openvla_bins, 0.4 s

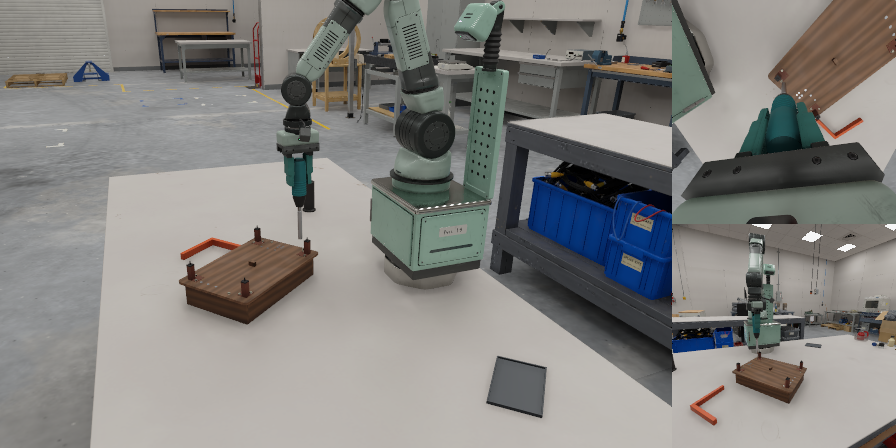R -93 -112 1329, 0 93 37, -90 16 -40, 36. Camera 659, 1 -93 -37

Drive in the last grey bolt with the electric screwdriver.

130 128 129 129 128 130 1
